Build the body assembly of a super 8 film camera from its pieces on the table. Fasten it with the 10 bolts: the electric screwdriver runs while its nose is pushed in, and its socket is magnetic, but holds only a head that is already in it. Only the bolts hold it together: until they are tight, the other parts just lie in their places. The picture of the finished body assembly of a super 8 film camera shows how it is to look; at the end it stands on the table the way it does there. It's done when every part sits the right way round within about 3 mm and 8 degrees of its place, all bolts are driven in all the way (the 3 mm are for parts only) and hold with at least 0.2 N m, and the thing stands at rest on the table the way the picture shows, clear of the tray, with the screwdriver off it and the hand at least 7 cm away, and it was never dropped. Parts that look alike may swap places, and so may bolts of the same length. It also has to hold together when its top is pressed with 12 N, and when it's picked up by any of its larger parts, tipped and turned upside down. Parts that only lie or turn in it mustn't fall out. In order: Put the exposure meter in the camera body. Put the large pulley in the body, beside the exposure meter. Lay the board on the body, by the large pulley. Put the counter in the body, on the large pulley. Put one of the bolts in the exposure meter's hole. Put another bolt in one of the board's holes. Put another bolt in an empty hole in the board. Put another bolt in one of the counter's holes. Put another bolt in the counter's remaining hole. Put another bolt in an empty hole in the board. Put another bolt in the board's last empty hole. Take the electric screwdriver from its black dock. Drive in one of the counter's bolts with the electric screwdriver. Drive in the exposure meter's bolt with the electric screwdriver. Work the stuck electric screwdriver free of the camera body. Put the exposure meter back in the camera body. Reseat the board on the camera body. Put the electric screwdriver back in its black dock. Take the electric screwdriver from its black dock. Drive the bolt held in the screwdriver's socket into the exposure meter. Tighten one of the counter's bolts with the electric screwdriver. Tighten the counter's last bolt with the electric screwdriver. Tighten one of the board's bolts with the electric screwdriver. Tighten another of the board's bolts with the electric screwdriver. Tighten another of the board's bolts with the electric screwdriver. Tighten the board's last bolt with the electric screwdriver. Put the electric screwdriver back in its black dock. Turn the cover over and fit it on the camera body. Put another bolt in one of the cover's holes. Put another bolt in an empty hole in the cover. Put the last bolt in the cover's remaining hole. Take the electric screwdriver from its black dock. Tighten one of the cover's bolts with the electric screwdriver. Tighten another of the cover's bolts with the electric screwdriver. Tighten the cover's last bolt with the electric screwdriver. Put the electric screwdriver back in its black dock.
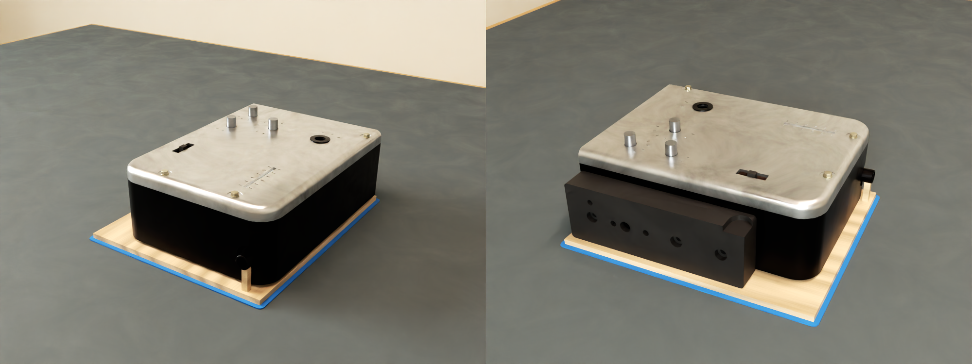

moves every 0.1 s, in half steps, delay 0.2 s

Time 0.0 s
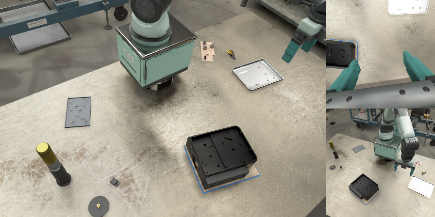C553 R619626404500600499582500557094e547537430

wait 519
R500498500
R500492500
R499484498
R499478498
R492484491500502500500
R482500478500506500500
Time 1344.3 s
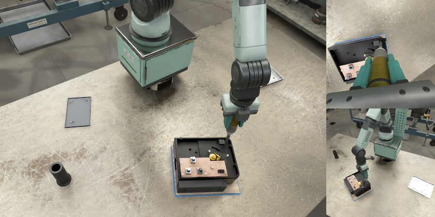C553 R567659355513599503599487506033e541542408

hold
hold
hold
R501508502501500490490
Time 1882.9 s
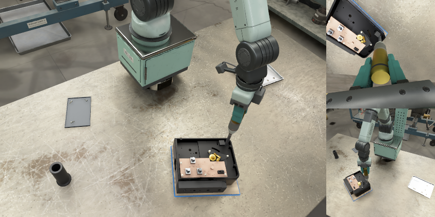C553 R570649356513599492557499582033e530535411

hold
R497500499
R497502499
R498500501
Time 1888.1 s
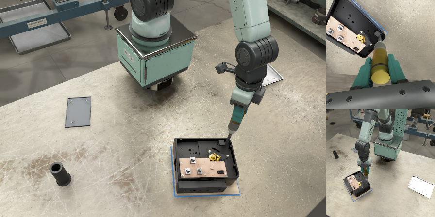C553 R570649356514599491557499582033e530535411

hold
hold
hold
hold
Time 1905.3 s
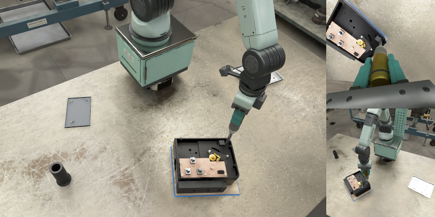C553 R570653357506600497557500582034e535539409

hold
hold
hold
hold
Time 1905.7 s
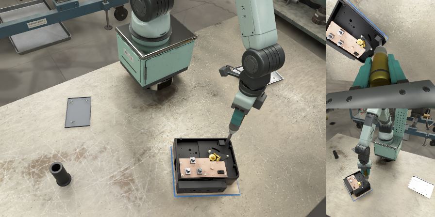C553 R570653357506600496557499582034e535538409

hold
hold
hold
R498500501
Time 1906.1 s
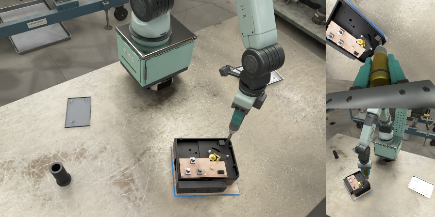C553 R570653357507600496557499582033e535538410

hold
hold
R498502501
R499500503
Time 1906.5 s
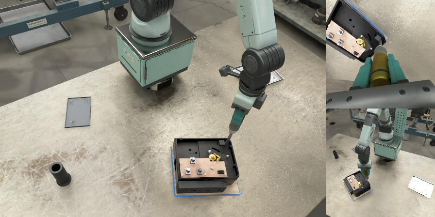C553 R570653356507600496557499582034e535538409

hold
R497500499504500502500
R496500498506500501500
R496500498506500501500
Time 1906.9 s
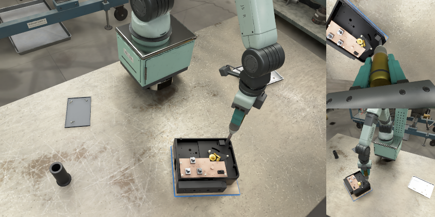C553 R570653356507600496557499582034e535538409

R497500499506500501500
R497500499
hold
R498500501
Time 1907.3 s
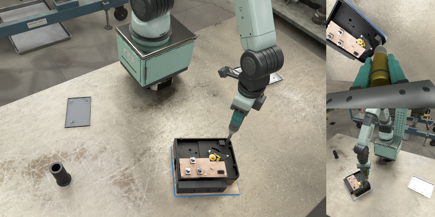C553 R570653356508600498557497582034e534539408

hold
hold
hold
hold
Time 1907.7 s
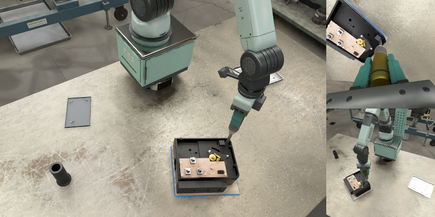C553 R570653356508600498557497582034e534539408

hold
hold
hold
R497500499503500501500
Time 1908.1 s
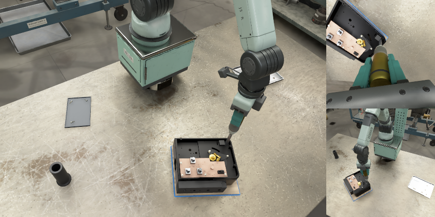C553 R570653356508600498557497582034e534539408

R496502498506500499500
R495502496508500497500
R498502497508500497500
R499502498
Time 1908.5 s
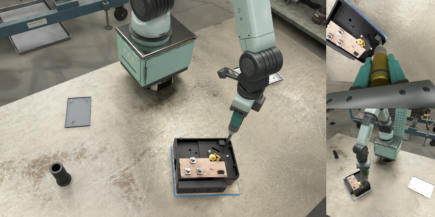C553 R569653355509600499557495582033e533539407

R500504500
R500502500503500498500
hold
hold
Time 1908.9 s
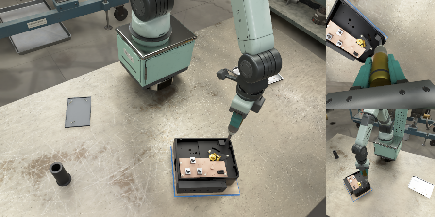C553 R569653355510600500557494582033e533539406

hold
hold
hold
hold
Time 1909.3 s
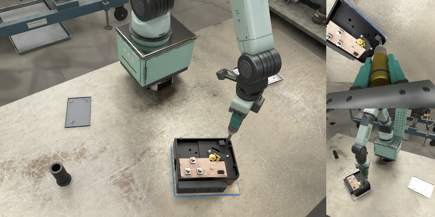C553 R569653355510599501557494582033e532539406

hold
hold
R500502500504500500500
R499502498506500499500
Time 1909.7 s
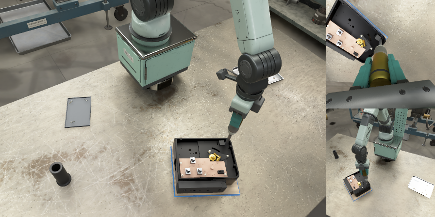C553 R569653355510599500557494582033e532539406

R493502497507500496500
R492502498506500494500
R492504498506500494500
hold
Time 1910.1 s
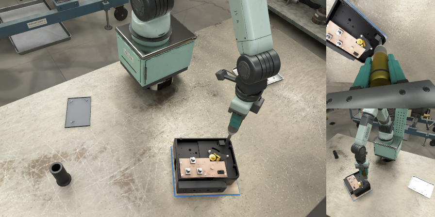C553 R568653354512599501557492582033e532539405

R502502499506500501500
R509500499504500507500
R511502498504500507500
R507502500504500507500
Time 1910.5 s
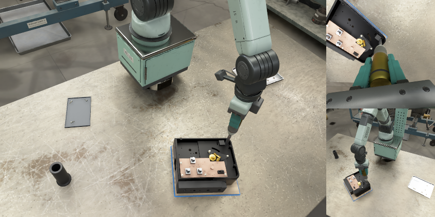C553 R569652354511599501557492582033e531539405

R506502501
hold
R494502499503500498500
R490502499503500493500
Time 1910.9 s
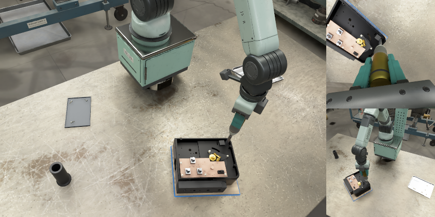C553 R570652354508600502558494582033e534540406

R488502500505500492500
R491502501503498493500
R491504501504498495500
R496502500505500497500
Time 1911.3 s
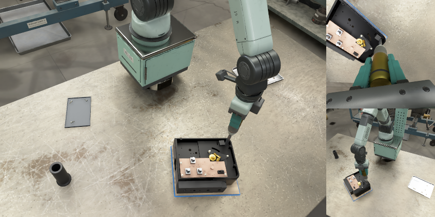C553 R568652354512599502557492582033e532539405

R502502499506500501500
R509500499504500507500
R512502500504500507500
R509502499504500507500
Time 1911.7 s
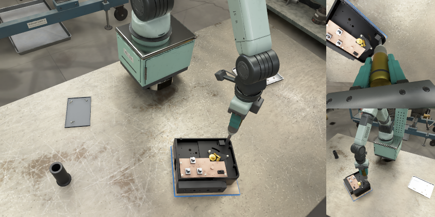C553 R569652354511599502557492582033e531539405

R507502500503500505500
R503502501504500502500
R496502500503500498500
R488502500503500493500
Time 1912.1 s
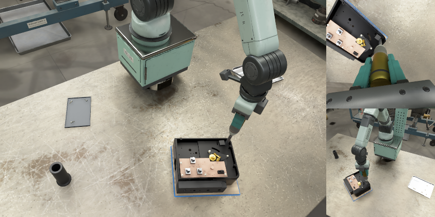C553 R570652354508600502557494582033e534540405

R488502500505500492500
R488504500503500493500
R491504501504500495500
R494502499
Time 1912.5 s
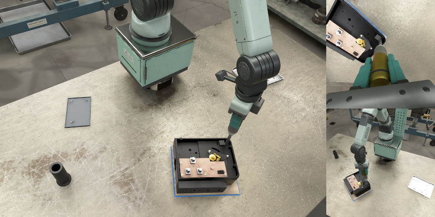C553 R568653354513599501557492582033e531539405

R503502501504500502500
R509500499504500507500
R512502500505500508500
R509502499504500507500
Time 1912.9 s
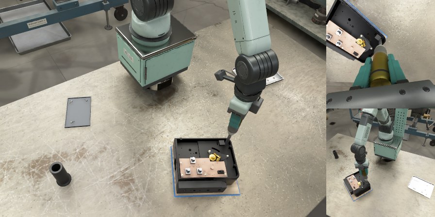C553 R569652354512599501557492582033e531539405

R506502501
hold
R496502500503500498500
R491502501504500495500
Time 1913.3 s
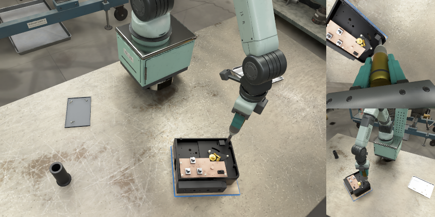C553 R570652354508600502557494582033e534540405

R488502500505500492500
R488504500505498492500
hold
hold
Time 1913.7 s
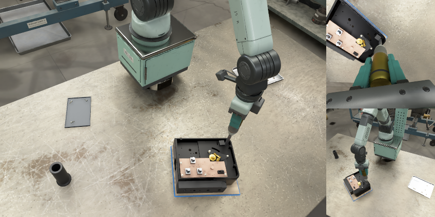C553 R568652354512599502557492582033e532539405

R503502501504500502500
R507502500504500507500
R511502498505500508500
R509502499504500507500
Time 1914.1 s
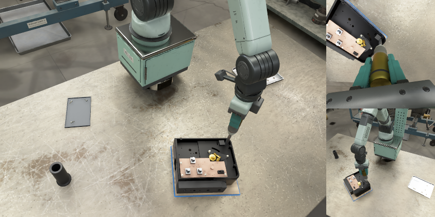C553 R569652354511599501557493582033e531539405

R506502501503500505500
hold
R496502500503500498500
R490502499503500493500
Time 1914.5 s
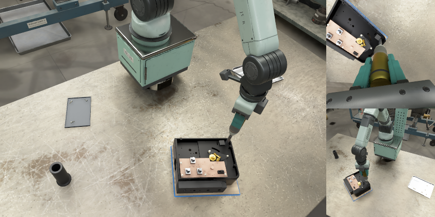C553 R570652354508600502557494582033e534540405

R488502500505500492500
R491502501503500493500
R493506500504500495500
R496502500
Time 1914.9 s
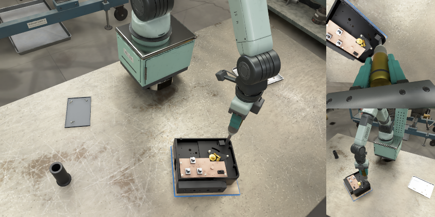C553 R568652354512599502557492582033e531539405

R503500501504500502500
R507500500504500507500
R509502499505500508500
R509502499504500507500
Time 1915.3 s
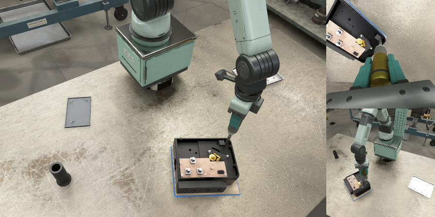C553 R569652354511599501557492582033e531539405

R507502500
R503502501
R496502500503500498500
R489502502503500493500
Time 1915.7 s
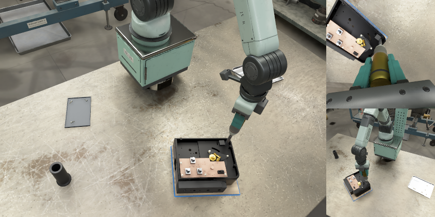C553 R570652354508600502558494582033e534540405

R488502500503500493500
R491504501503498493500
R491504501
R496502500505500497500
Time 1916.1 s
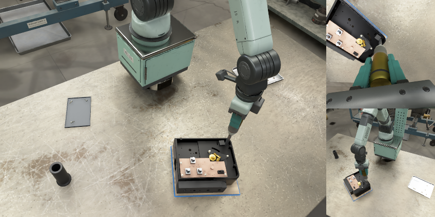C553 R568653354513599502557492582033e531539405

R502502499504500502500
R509502499504500507500
R512502500505500508500
R507502500504500507500
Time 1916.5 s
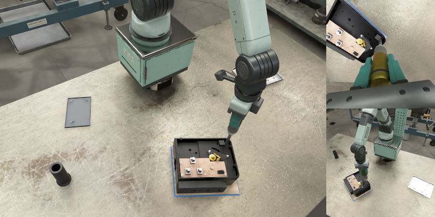C553 R569652354511599501557492582033e531539405

R506502501503500505500
hold
R497502502503500498500
R491502501503500493500
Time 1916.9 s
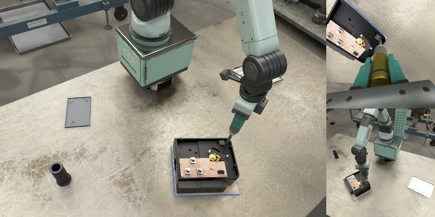C553 R570652354508600502557494582033e534540405

R494502501
hold
hold
hold
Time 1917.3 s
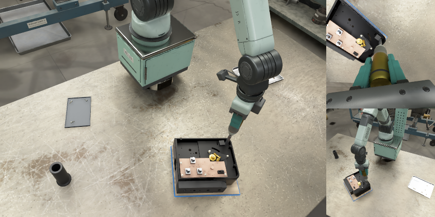C553 R569652354511599502557493582033e532540405

hold
hold
hold
hold
